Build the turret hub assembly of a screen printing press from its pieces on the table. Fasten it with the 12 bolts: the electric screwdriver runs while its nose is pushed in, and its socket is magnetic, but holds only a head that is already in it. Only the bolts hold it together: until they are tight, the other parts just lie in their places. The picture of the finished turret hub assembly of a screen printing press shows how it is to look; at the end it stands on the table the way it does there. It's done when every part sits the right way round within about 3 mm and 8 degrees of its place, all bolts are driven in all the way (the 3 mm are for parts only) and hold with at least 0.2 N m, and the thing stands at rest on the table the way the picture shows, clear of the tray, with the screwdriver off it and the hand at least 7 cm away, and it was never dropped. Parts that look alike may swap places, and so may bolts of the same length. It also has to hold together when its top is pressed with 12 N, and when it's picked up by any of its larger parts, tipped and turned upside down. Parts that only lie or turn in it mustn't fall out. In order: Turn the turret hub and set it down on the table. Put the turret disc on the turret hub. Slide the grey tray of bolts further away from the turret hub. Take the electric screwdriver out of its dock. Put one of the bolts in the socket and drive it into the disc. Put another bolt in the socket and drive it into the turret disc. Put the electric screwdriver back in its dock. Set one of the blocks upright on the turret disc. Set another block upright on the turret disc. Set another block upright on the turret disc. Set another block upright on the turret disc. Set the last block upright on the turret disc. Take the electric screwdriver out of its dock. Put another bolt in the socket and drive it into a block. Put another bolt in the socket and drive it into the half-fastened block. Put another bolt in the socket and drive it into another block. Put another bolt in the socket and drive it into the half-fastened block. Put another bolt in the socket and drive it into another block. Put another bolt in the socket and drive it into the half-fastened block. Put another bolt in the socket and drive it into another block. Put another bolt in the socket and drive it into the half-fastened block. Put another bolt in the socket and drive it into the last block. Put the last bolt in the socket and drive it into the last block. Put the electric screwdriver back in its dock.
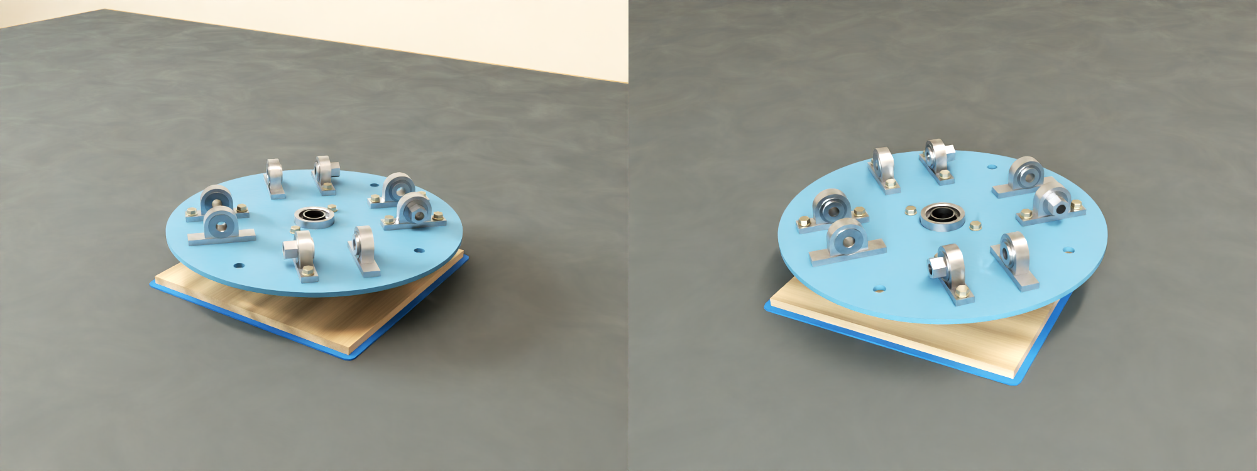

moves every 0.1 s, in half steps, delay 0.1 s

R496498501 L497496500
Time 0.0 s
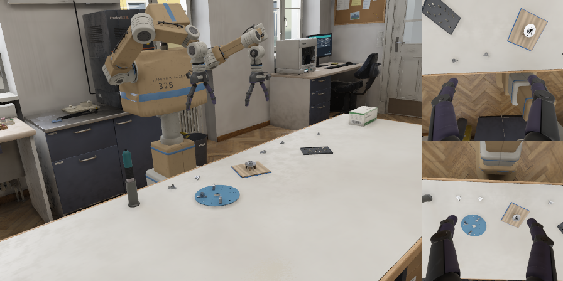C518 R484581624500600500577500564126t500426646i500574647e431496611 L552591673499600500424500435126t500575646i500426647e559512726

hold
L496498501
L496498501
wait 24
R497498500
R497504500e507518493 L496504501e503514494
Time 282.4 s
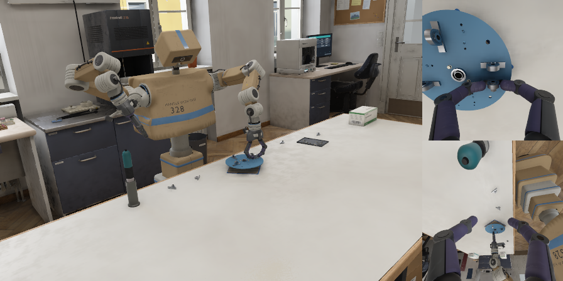C518 R428595571539590521457498590056t500464646i500536646e363539597 L544653637501600497583501556024t500521629i500481630e549556687

Lt500504501i500496501
hold
Lt500500501i500499501
Lt500496499i500503499
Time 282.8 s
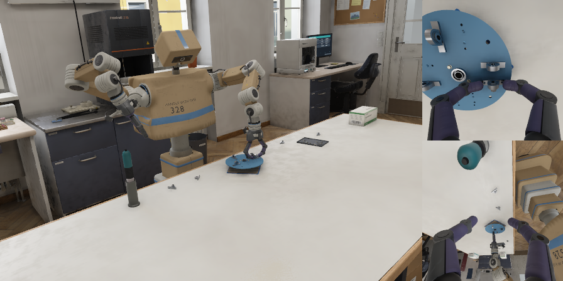C518 R428595571539590521457498590056t500464646i500536646e363539597 L544653637501600497583501556032t500525630i500476630e549556687

Lt500493499i500507498
hold
Li500504499
L501488504i500504498
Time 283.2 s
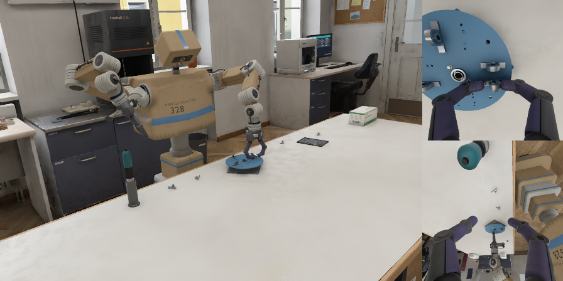C518 R428595571539590521457498590056t500464646i500536646e363539597 L544653637501600497583501556025t500520629i500479630e549556687

L500476506t500498499i500506498
L498460504t500497498i500507497
L498450504t500503501i500498502
L498448504
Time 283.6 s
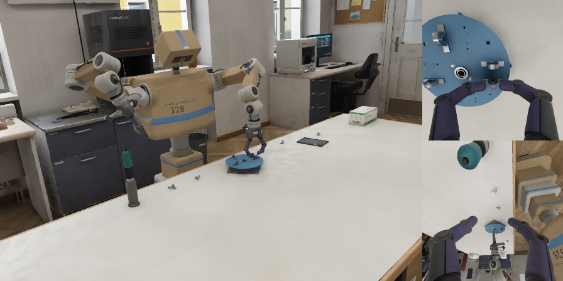C518 R428595571539590521457498590056t500464646i500536646e363539597 L544649638501600497583501556018t500518628i500483628e549553688

L500516503i500495502
hold
hold
hold
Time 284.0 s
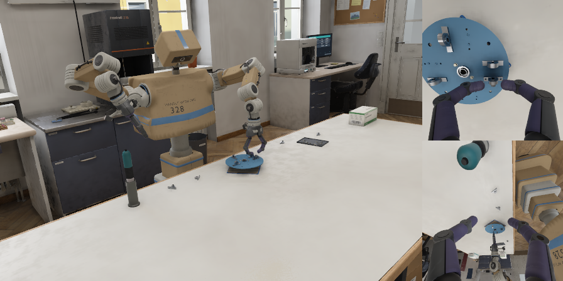C518 R428595571539590521457498590056t500464646i500536646e363539597 L544648638501600497583501556026t500522630i500479630e549553688

hold
hold
hold
hold
hold
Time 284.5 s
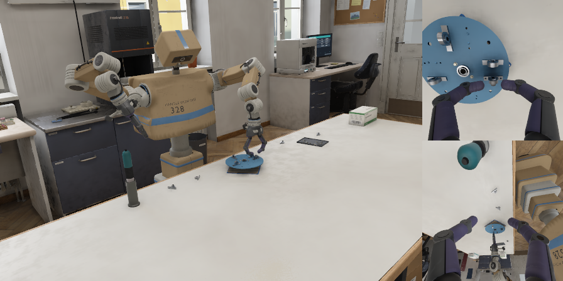C518 R428595571539590521457498590056t500464646i500536646e363539597 L544648638501600497583501556027t500522630i500479630e549553688

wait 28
L500488503
L503478503501502501500
L503476503504504502500
L503480500
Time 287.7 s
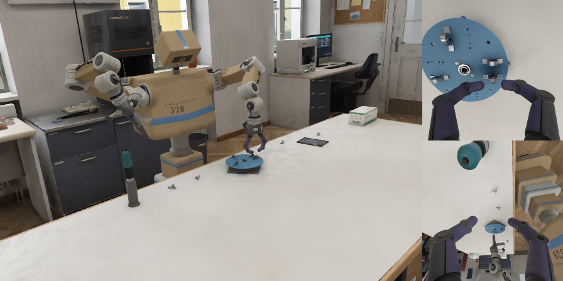C518 R428595571539590521457498590056t500464646i500536646e363539597 L544646638500600498583501555027t500522630i500479630e549552688

hold
L500494503
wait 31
L500500503
L500514503
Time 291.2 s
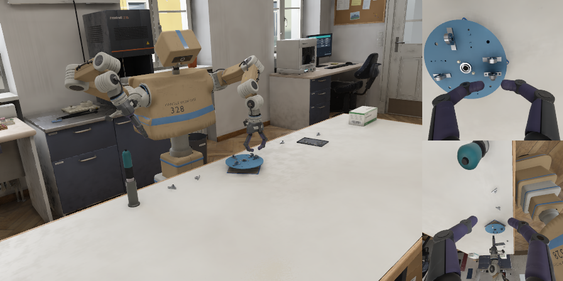C518 R428595571539590521457498590056t500464646i500536646e363539597 L544644637500600499584501555027t500522630i500479630e548550688

L501526501501500501500
L501530501
L500524500
L500520500
